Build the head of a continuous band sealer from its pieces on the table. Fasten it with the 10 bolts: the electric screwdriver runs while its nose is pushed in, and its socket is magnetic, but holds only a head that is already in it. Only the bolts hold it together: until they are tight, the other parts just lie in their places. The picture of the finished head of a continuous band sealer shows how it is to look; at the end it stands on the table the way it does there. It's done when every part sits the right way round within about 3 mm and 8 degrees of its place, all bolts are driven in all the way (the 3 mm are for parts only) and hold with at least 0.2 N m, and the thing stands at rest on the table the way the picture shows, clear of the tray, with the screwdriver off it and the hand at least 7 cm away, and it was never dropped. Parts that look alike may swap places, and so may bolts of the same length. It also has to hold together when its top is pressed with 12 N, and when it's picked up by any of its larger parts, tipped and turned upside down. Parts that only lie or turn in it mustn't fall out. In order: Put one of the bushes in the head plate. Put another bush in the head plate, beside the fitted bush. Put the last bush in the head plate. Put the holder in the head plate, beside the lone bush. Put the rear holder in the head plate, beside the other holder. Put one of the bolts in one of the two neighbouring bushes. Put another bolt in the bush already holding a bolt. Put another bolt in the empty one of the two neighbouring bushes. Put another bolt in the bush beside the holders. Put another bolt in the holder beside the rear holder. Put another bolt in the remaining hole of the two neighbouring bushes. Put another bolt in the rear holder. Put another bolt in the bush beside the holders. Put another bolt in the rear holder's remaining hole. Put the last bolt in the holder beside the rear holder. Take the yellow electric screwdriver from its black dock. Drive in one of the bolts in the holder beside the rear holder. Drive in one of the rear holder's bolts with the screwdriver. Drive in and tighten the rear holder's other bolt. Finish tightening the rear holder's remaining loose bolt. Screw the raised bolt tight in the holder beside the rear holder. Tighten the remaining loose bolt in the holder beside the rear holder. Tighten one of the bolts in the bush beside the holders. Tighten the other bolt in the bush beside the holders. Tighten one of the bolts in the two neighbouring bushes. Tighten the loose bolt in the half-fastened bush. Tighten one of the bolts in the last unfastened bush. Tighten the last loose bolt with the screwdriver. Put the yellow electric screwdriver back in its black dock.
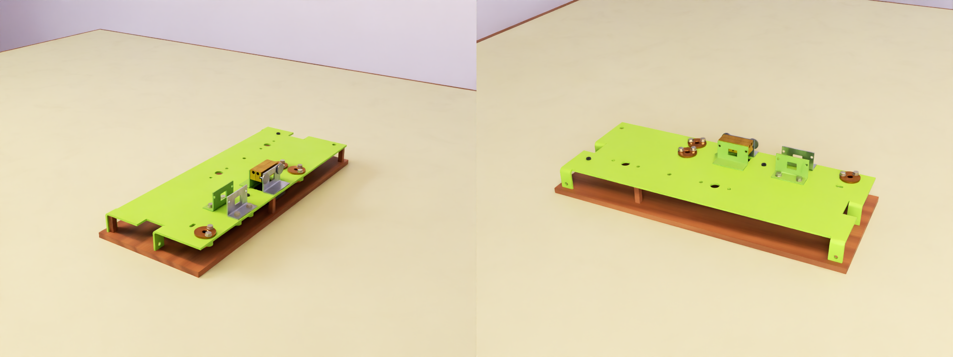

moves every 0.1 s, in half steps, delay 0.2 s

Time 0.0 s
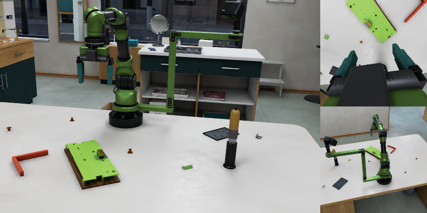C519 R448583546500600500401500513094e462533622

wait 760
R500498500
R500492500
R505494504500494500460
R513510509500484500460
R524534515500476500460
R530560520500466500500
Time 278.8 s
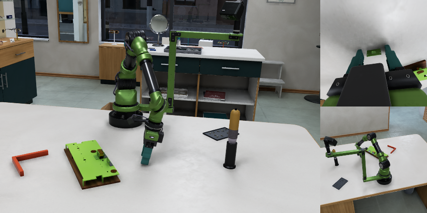C519 R494658546479598500502500400054e480549599

hold
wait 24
R500496500
R498488499
R492476493500498500500
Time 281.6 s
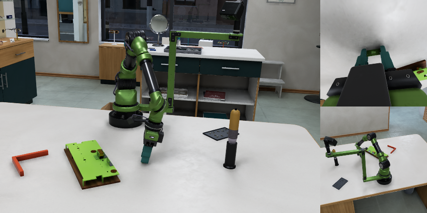C519 R494658546479598500502500400035e480549599

R479462485500494500500
R463456476500488500500
R448456466499484502500
R437460459499480502500
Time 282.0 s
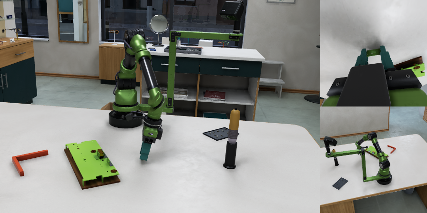C519 R491653545479598499504500400035e478547600

R433464455499478502500
R431470454500478503500
R428472451500478503500
R428478451499478502500
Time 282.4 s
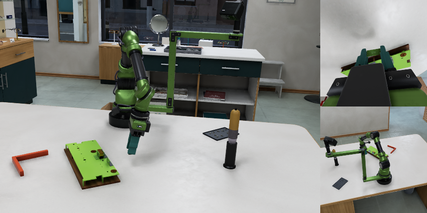C519 R481645538479598496516500401035e472545602

R430486453499478502500
R439498458499480502500
R454514468499484502500
R472528481499490502500
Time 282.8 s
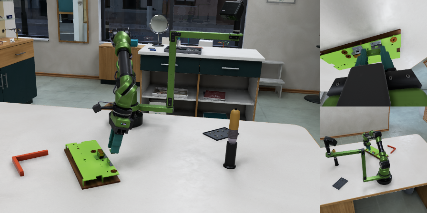C519 R464639526479598492534500406035e465547599

R488540492
R498538499
R502530501
R500516500
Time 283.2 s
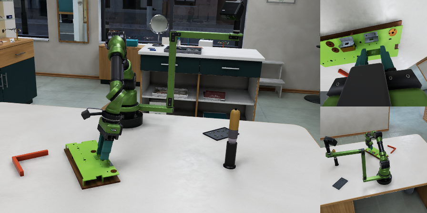C519 R457645522479597490542500409035e462551595

R500506500
hold
hold
hold
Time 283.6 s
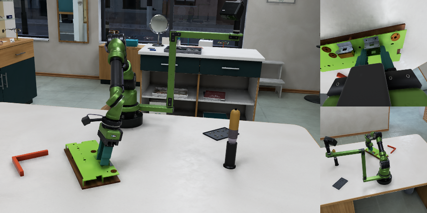C519 R457649522479597490541500409035e462553594

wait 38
R500502500
R502506501
R502508501
R500506500
R499504502
hold
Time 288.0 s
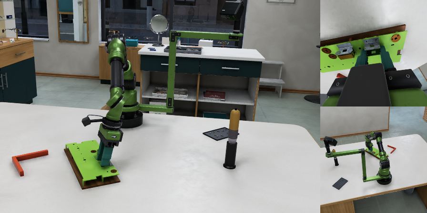C519 R457650522479597490541500409035e462553594

hold
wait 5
R500502500
hold
R500502500
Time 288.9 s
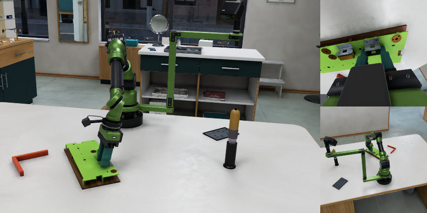C519 R457650522479597490541500409035e462553593

R500502500
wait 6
R500502500499500502515
R500502500499500502507
R500502500500500500500
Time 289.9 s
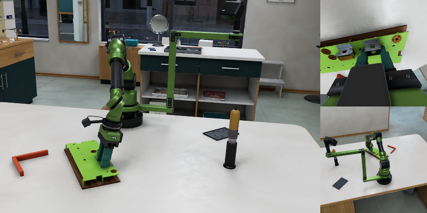C519 R457651522479597490541500409035e462553593

hold
hold
hold
hold
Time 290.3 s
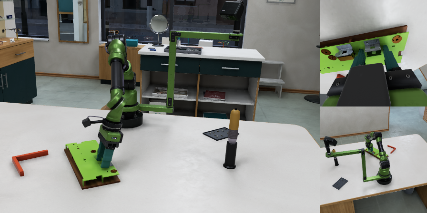C519 R457651522479597490541500409050e462553593

R501494498
R500488500
R500478500
R500472500
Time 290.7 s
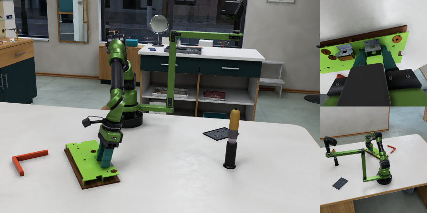C519 R457651522479597490541500409042e462553593

R500476500
R500482500
hold
hold
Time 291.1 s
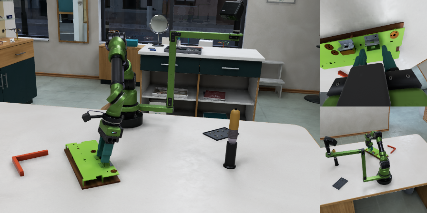C519 R457646522479597490541500409042e462551595

hold
hold
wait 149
R500494500
R502486501500502500485
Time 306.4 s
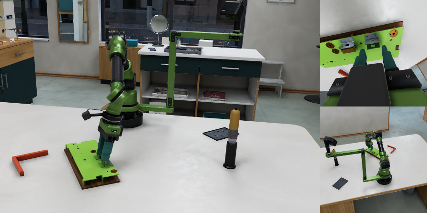C519 R457644522479597490541500409042e462551596

R515480505495510496500
R533480510489524491500
R555488519483540483500
R574498527478552476500
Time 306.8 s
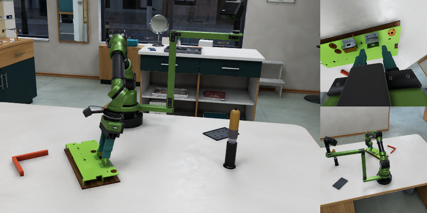C519 R459641523480597489536497407042e462549597

R586502532475558471500
R589504535476560469500
R588504539479560466500
R588504542480560465500
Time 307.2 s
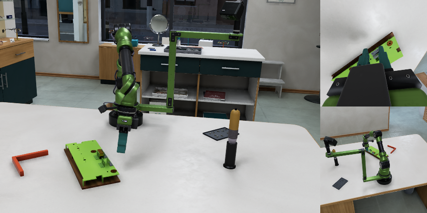C519 R475641529491597478496477403027e466543604

R590504546484558463500
R589504547487556460500
R587504549490556460500
R585504552494554458500
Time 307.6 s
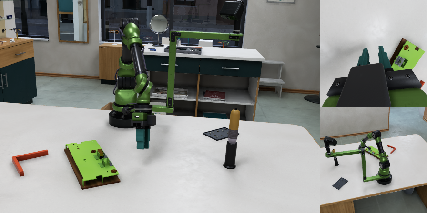C519 R495642538504594466449472418027e473538613

R585504555495550456500
R582504555499550455500
R582504558505548454500
R584504559508544454500
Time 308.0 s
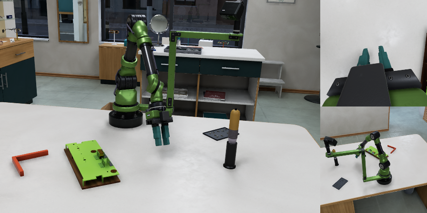C519 R513642549518588456416491446027e480535621

R583504563512542455500
R581504565516542453500
R580504566521540452500
R579506568525538453500
